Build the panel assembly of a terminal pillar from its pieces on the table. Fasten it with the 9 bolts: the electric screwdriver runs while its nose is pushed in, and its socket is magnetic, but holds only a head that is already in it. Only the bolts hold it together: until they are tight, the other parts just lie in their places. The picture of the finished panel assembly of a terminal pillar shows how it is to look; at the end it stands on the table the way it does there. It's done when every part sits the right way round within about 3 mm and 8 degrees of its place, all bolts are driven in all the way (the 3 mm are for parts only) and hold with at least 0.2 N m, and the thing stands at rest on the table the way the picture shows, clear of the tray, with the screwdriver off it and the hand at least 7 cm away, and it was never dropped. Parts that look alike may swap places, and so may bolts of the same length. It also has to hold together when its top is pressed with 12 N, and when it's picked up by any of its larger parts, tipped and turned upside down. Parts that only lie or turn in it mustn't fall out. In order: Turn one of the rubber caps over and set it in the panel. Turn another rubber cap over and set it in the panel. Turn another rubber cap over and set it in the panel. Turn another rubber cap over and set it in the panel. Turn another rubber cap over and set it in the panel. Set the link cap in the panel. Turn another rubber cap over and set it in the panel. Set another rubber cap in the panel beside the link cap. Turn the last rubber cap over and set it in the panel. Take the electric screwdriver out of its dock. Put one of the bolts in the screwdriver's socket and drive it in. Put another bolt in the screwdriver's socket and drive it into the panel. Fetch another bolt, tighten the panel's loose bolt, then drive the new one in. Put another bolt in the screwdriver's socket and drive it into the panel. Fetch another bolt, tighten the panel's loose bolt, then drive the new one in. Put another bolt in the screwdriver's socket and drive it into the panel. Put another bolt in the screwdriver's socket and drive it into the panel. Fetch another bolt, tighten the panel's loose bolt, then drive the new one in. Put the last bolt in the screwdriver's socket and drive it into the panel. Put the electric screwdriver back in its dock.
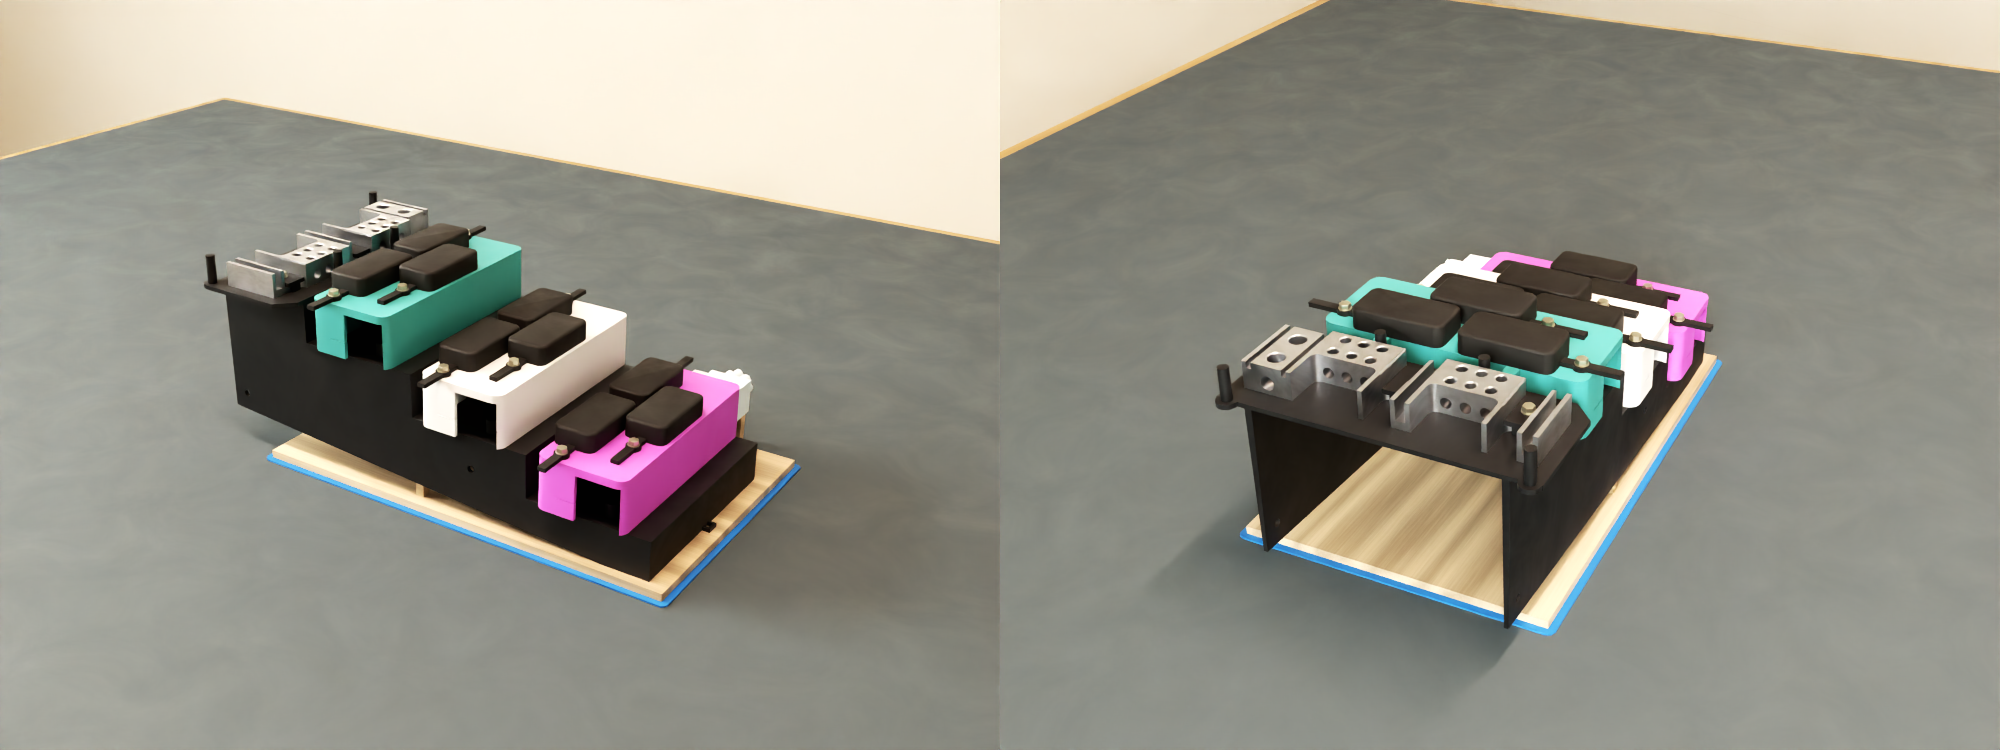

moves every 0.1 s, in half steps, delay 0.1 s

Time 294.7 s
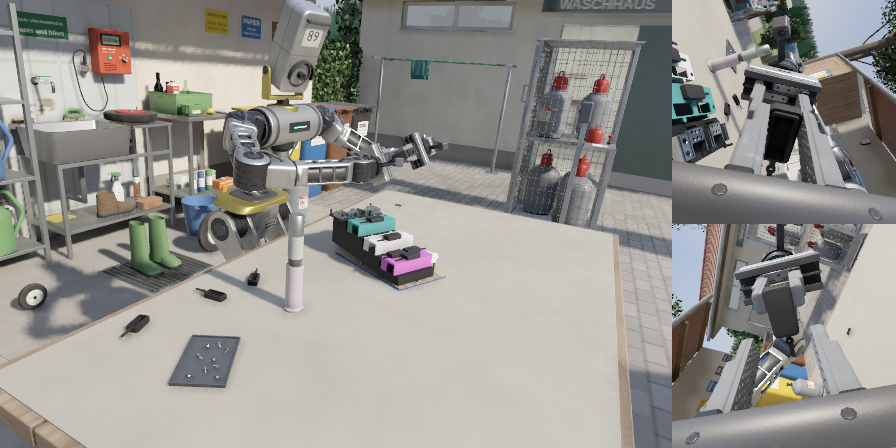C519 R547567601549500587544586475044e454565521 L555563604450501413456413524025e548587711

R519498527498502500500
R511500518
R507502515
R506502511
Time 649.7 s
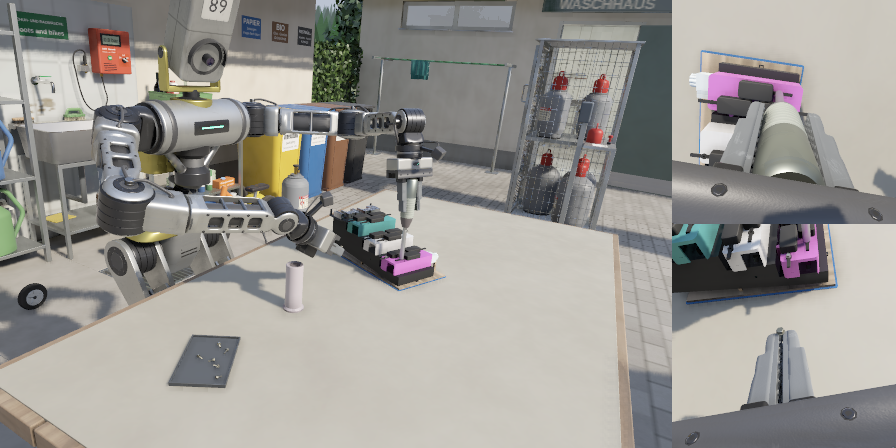C519 R509607507558556559571501429001e416565439 L552585529509598485415500448034e514543600

hold
hold
hold
hold
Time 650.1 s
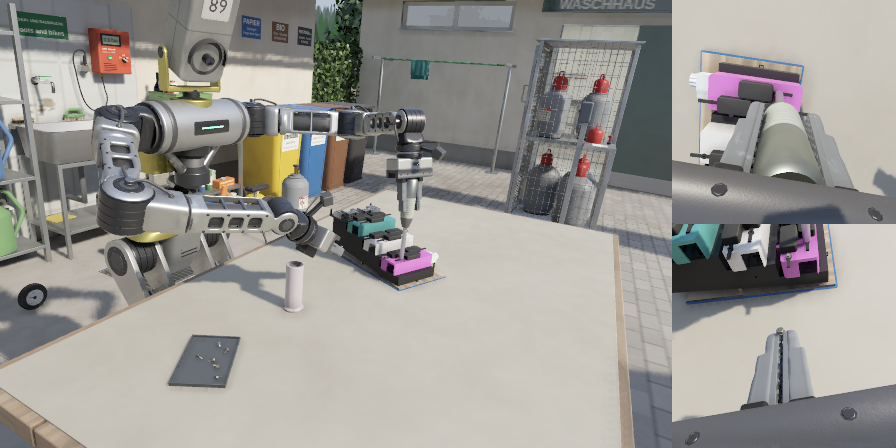C519 R509607507558556559571501429001e416565439 L552585529509598485415500448034e514543600

hold
hold
hold
hold
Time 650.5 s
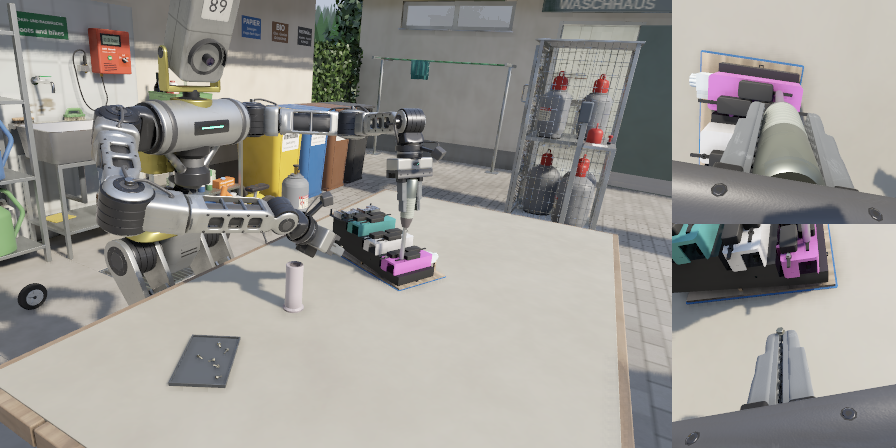C519 R509607507558556559571501429001e416565439 L552585529509598485415500448034e514543600

hold
hold
hold
hold
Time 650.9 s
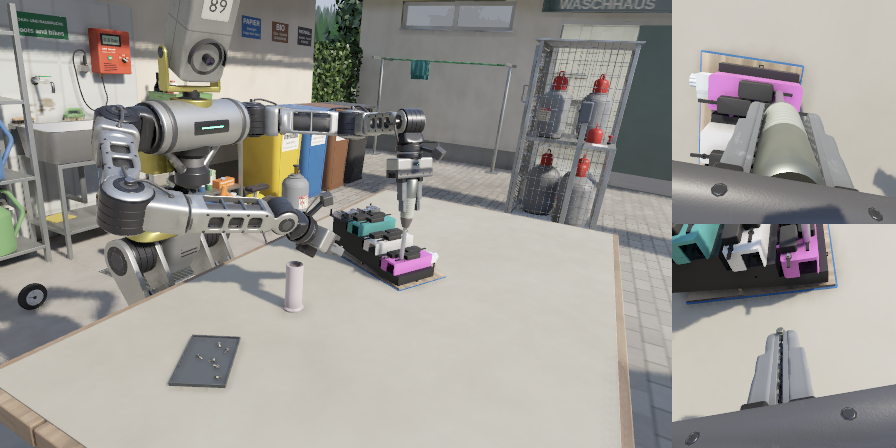C519 R509607507558556559571501429001e416565439 L552585529509598485415500448034e514543600

hold
hold
hold
hold
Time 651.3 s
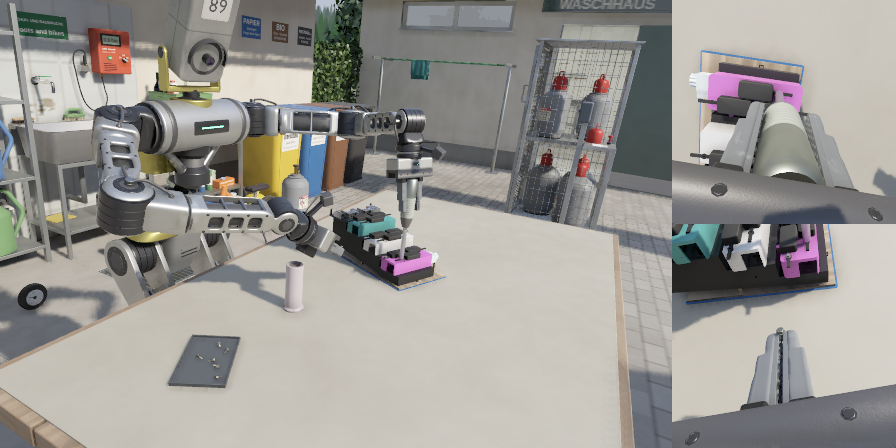C519 R509607507558556559571501429001e416565439 L552585529509598485415500448034e514543600

hold
hold
hold
hold
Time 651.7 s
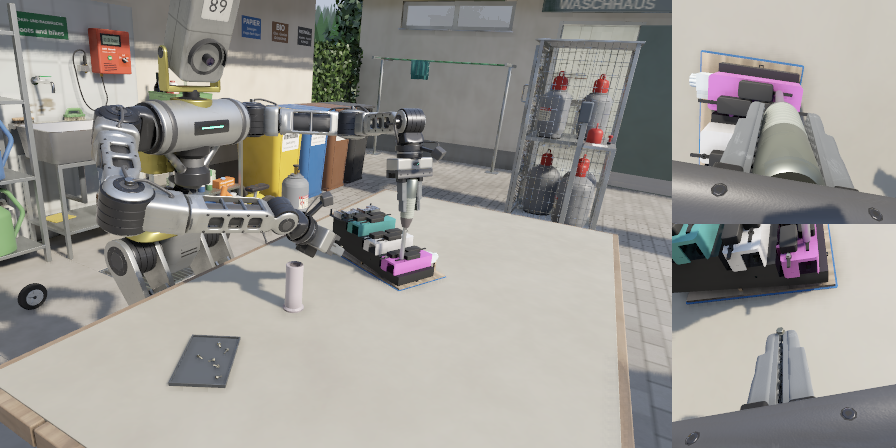C519 R509607507558556559571501429001e416565439 L552585529509598485415500448034e514543600

hold
L500504500
L500492500
L500486500
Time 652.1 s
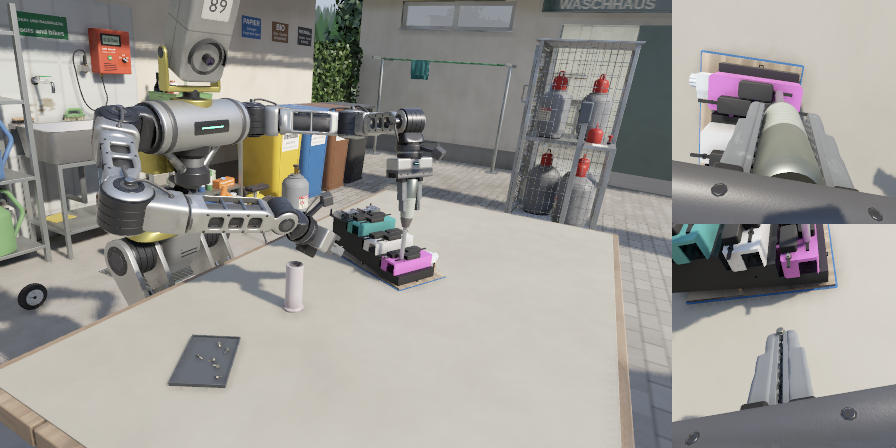C519 R509607507558556559571501429001e415565439 L552585529509598485415500448034e514542600

L500480498500500500500
L498474498
L496478499498500500500
L485478497495500505500
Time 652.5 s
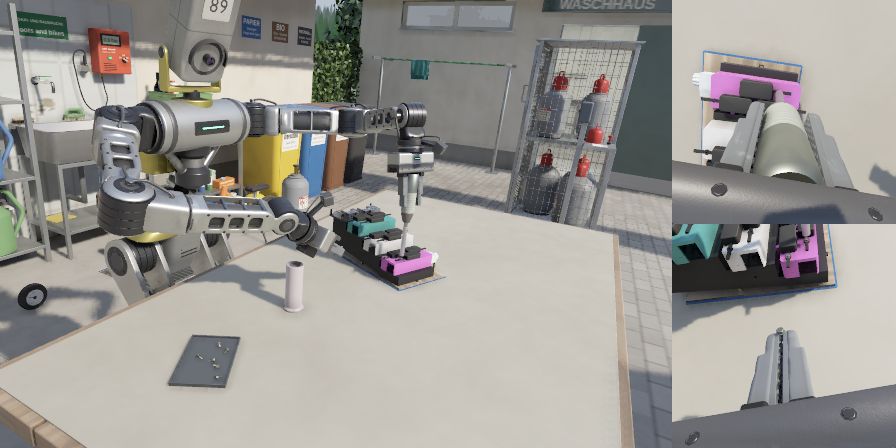C519 R509607507558556559571501429001e416565439 L552581529509599485415499448034e514541600

L472470493490500510500
L453462490485500517500
L437458487478500522500
L425462481474500525500
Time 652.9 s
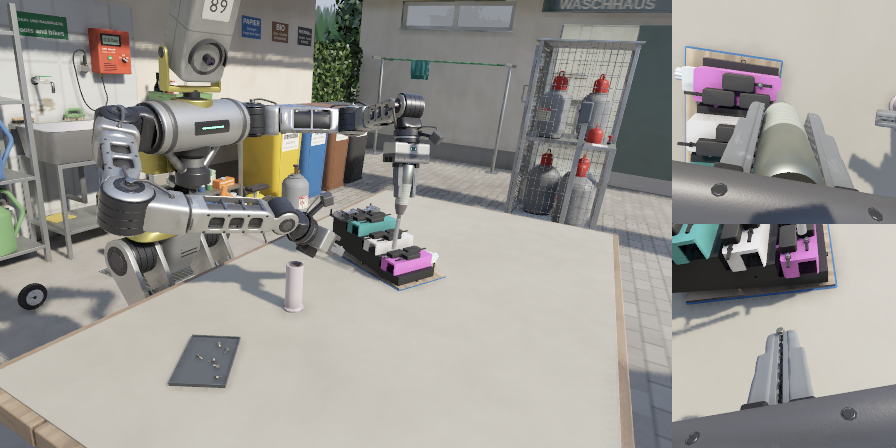C519 R509607507558556559571501429001e416565439 L546575527501597477415489448034e514540602

L422468476474500527500
L433476476478500524500
L446484481481500520500
L463492488488500512500
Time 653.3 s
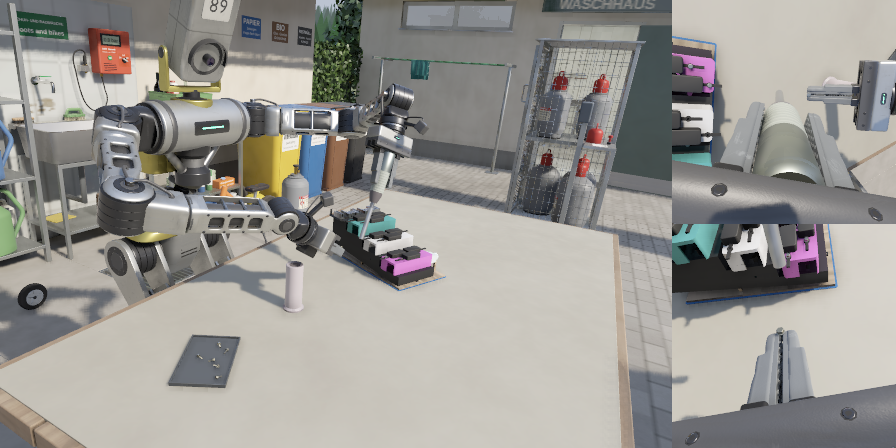C519 R509607507558556559571501429001e415565439 L530568522484590460420464452034e514543607

L479500494493500507500
L491502496
L496500499
hold
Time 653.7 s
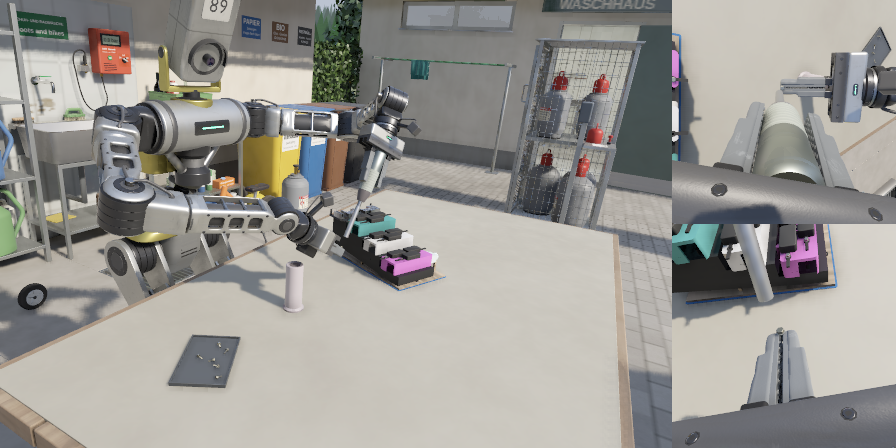C519 R509607507558556559571501429001e415565439 L524568520478586454422456455034e513545609

L500498500
hold
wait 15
L497502496
L497508492
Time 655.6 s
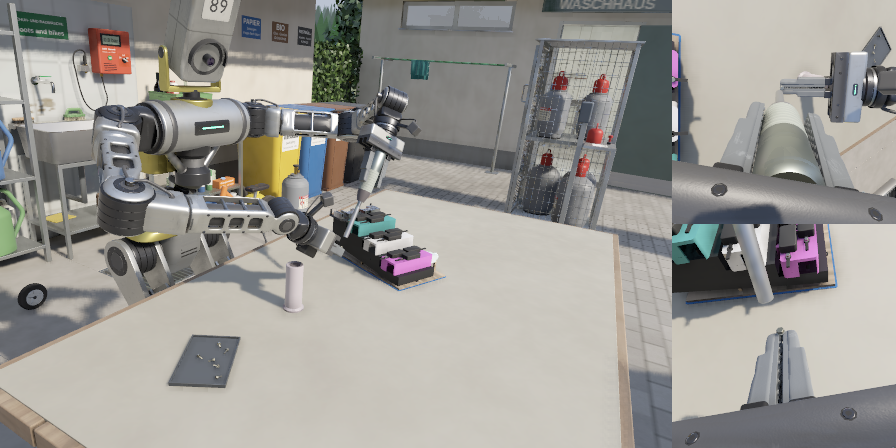C519 R509607507558556559571501429001e416565439 L524568520478586454422456455034e513545609

L496514489
L496514487
L494512491
L495508495
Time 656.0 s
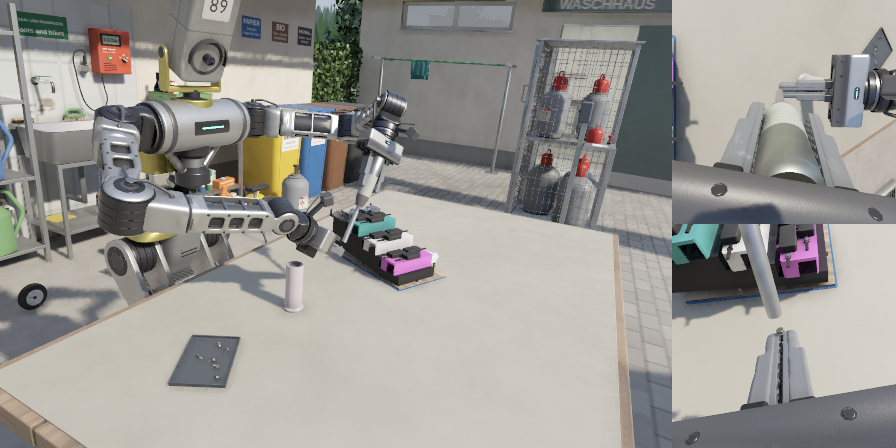C519 R509607507558556559571501429001e416565439 L523571518478586454422456455034e514546608

L495506497
L495506497
L497508496
R500498500 L497510496
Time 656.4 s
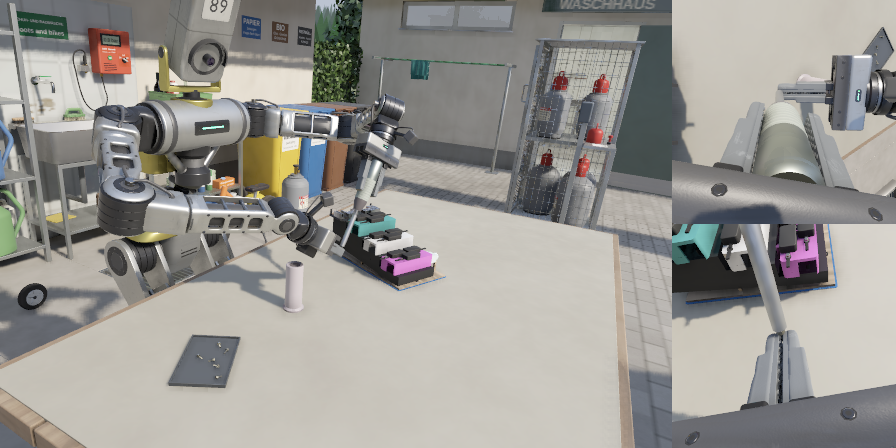C519 R509607507558556559571501429001e416565439 L522573517478586454422456455034e514547608

R500496500 L495512497
L495514495
L495512495
L497510496
